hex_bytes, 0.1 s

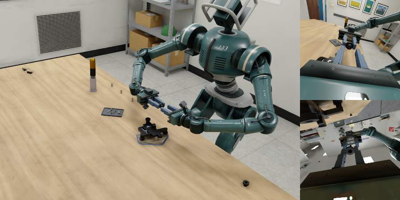R 98 798 1425, 62 1 -78, 78 0 62, 25. L 128 798 1391, -61 7 79, 79 -1 62, 34. Base. Camera 948, 3 48 88, 100 -6 0

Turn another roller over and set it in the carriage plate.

8117DF7F27D6887802D357C181972C800743801A89800800800
